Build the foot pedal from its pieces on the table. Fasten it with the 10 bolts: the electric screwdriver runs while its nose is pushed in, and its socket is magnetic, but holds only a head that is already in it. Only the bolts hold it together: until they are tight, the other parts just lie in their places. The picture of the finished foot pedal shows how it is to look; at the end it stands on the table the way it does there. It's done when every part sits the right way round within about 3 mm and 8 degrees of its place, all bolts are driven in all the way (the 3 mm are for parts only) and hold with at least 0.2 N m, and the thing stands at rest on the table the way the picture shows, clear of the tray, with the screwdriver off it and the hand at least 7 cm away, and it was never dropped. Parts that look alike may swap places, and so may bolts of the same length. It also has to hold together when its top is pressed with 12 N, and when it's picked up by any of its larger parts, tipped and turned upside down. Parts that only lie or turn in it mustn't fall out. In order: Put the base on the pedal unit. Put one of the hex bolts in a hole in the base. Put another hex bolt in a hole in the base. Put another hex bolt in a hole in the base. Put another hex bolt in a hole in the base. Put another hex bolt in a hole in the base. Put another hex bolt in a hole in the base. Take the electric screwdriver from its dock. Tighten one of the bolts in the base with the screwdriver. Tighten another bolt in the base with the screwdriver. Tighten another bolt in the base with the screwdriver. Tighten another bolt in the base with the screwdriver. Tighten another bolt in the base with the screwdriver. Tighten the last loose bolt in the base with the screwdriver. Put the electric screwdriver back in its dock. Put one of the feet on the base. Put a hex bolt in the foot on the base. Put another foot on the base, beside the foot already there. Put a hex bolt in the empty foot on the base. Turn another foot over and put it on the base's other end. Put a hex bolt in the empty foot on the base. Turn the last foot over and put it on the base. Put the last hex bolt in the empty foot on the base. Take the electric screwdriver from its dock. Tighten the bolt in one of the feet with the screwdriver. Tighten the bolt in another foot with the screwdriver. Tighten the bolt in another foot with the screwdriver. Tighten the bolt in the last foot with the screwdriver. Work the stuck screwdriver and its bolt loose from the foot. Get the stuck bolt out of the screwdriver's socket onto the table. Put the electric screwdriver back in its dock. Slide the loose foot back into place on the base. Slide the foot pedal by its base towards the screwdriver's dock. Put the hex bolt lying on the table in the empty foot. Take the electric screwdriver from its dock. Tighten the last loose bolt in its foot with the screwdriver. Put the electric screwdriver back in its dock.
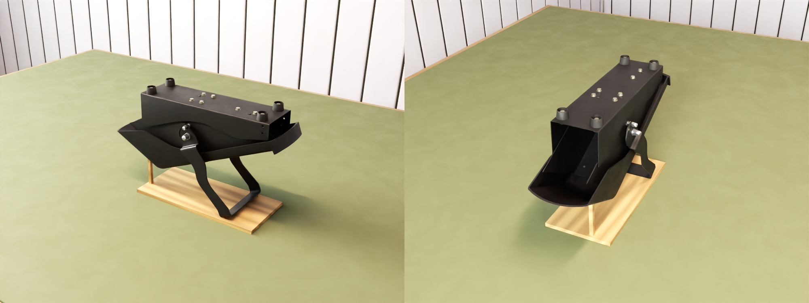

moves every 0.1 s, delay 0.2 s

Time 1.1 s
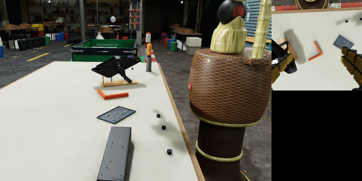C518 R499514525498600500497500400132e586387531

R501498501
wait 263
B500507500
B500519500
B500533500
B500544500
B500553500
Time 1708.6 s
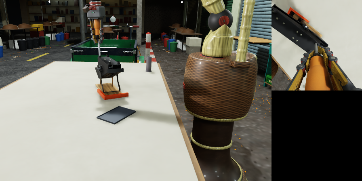C518 R449532572505600503411503546025e542422571

hold
hold
hold
hold
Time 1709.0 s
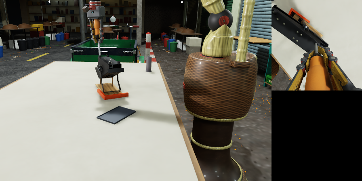C518 R449532572507600502411506546025e541422571

hold
hold
hold
hold
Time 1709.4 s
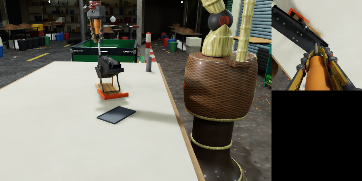C518 R449531572507600502411505546025e542422571

hold
hold
hold
hold
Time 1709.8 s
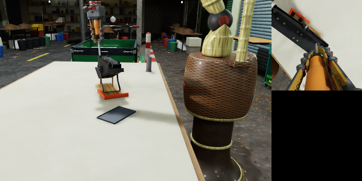C518 R449532572507600502411505546025e542422571

hold
hold
hold
hold
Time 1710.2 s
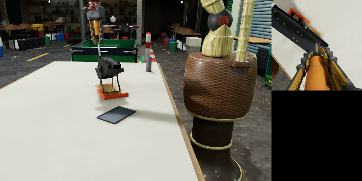C518 R449532572507600502411505546025e542422571

hold
hold
hold
hold
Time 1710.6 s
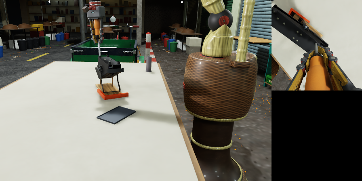C518 R449532572507600502411506546025e541422571

hold
hold
hold
hold
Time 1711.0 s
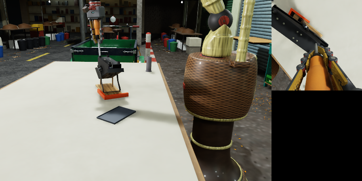C518 R449532572505600504411503546025e542422570

hold
hold
hold
hold
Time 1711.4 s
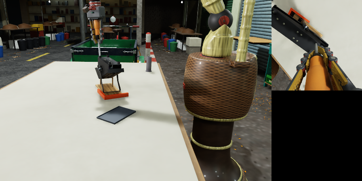C518 R449532572506600503411504546025e542422571

hold
hold
hold
hold
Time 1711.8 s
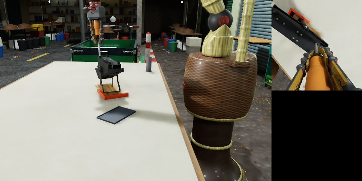C518 R449532572507600502411505546025e542422571

hold
hold
hold
hold
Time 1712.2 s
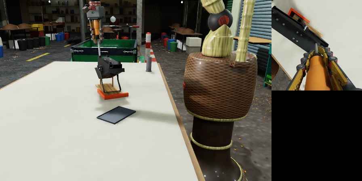C518 R449532572506600504411503546025e542422570

hold
hold
hold
hold
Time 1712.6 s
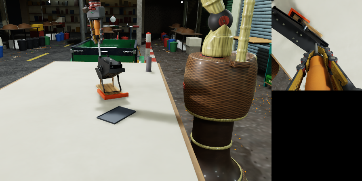C518 R449532572508600501411506546025e541423571

hold
hold
hold
hold
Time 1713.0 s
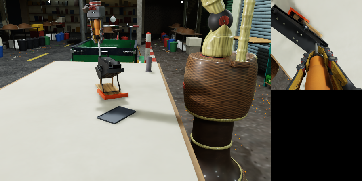C518 R449532572506600504411503546025e542422570

hold
hold
hold
hold
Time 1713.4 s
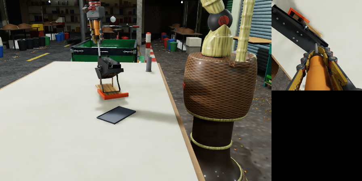C518 R449532572507600502411505546025e542422571

hold
hold
hold
hold
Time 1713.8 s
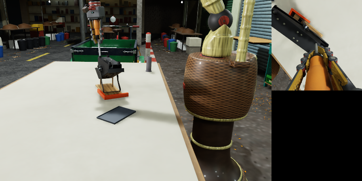C518 R449532572507600502411505546025e542422571

hold
hold
hold
hold
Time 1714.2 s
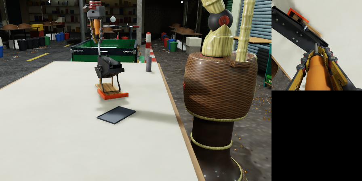C518 R449532572505600503411503546025e542422571

hold
hold
hold
hold
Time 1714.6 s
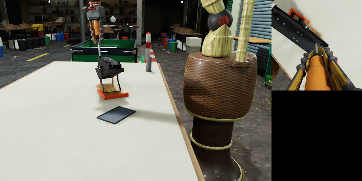C518 R449532572507600502411506546025e541422571

hold
hold
hold
hold
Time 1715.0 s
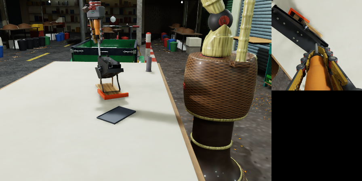C518 R449532572506600503411505546025e542422571

hold
hold
hold
hold
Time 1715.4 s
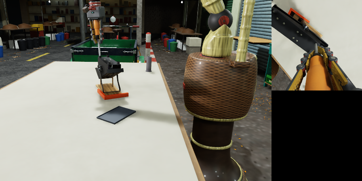C518 R449532572507600503411505546025e542422571

hold
hold
hold
hold
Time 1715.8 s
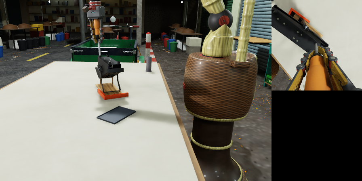C518 R449532572507600503411505546025e542422571

hold
hold
hold
hold
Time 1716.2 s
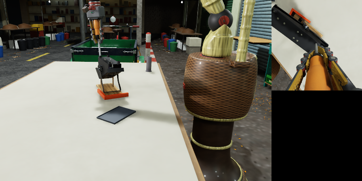C518 R449532572508600501411507546025e541423571

hold
hold
hold
hold
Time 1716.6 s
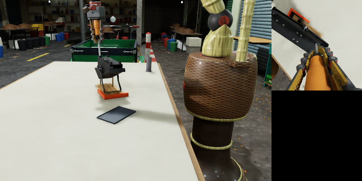C518 R449532572505600503411503546025e542422571

hold
hold
hold
hold
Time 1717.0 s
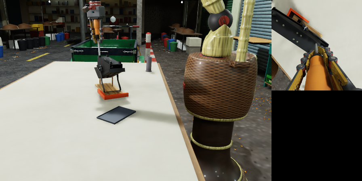C518 R449532572506600503411504546025e542422571

hold
hold
hold
hold
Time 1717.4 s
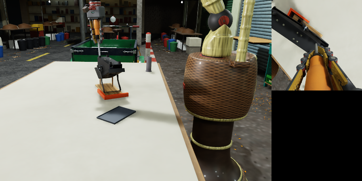C518 R449532572505600503411503546025e542422571

hold
hold
hold
hold
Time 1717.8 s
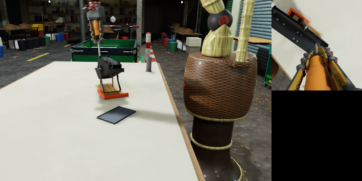C518 R449532572507600502411505546025e542422571

hold
hold
hold
hold
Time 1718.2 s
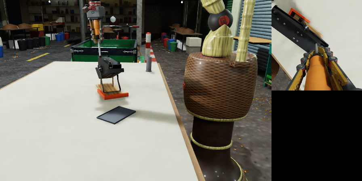C518 R449532572507600503411505546025e542422571

hold
hold
hold
hold
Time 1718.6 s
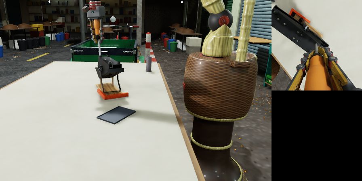C518 R449532572507600502411505546025e542422571

hold
hold
hold
hold
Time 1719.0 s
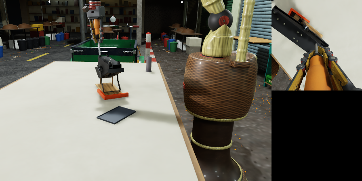C518 R449532572507600502411505546025e542422571

hold
hold
hold
hold
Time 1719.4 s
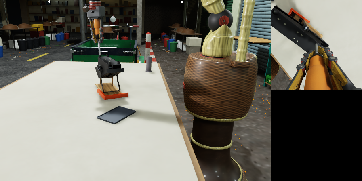C518 R449532572507600502411505546025e542422571

hold
hold
hold
hold
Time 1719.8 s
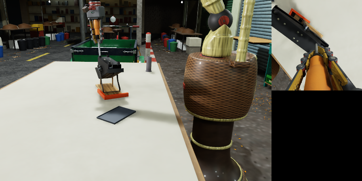C518 R449532572507600501411506546025e541422571

hold
hold
hold
hold
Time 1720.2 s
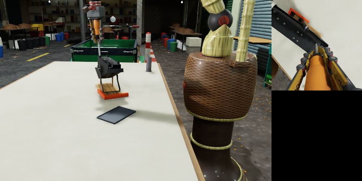C518 R449532572507600502411505546025e542422571

hold
hold
hold
hold
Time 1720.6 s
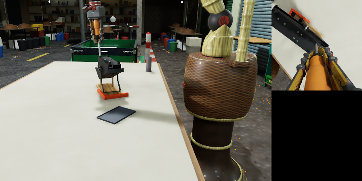C518 R449532572508600501411506546025e541423571

hold
hold
hold
hold
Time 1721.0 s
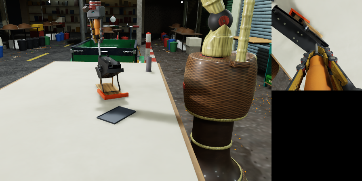C518 R449532572507600502411505546025e542422571

hold
hold
hold
hold
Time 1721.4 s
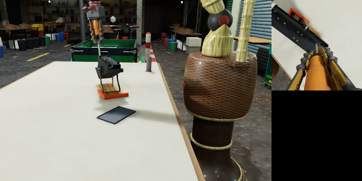C518 R449532572507600503411505546025e542422571

R502497500
hold
hold
hold
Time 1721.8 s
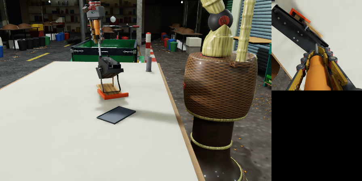C518 R449532572508600501411506546025e541423571

hold
hold
hold
hold
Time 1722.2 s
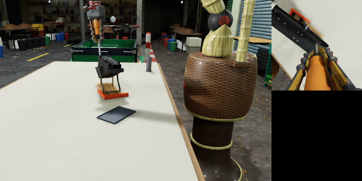C518 R449532572507600502411506546025e542422571

hold
hold
hold
hold
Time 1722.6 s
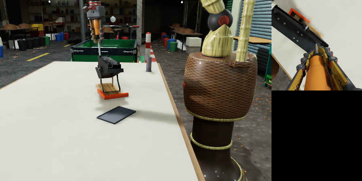C518 R449532572507600502411505546025e542422571

hold
hold
hold
hold
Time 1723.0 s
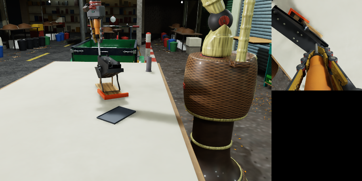C518 R449531572507600502411505546025e542422571

hold
hold
hold
hold
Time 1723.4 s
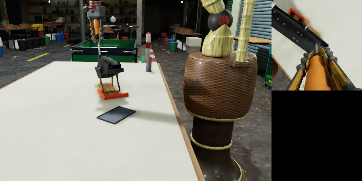C518 R449531572507600502411505546025e542422571

hold
hold
hold
hold
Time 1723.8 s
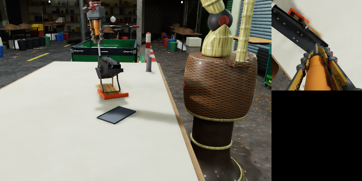C518 R449532572507600502411505546025e542422571

hold
hold
hold
hold
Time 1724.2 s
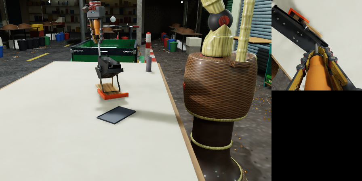C518 R449532572506600503411504546025e542422571

hold
hold
hold
hold
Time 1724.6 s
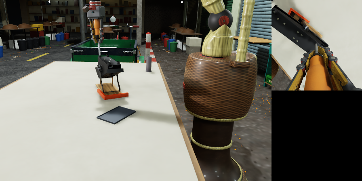C518 R449532572506600502411504546025e542422571

hold
hold
hold
hold
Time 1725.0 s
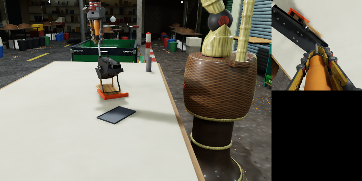C518 R449532571507600502411505546025e542422571

hold
hold
hold
hold
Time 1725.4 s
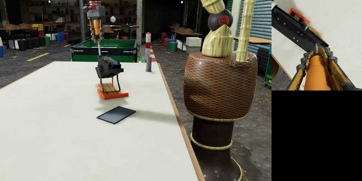C518 R449532572506600503411504546025e542422571

hold
hold
hold
hold
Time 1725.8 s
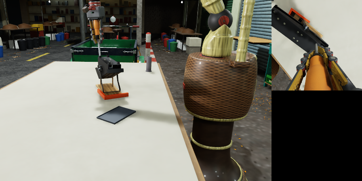C518 R449532572506600502411505546025e542422571

hold
hold
hold
hold
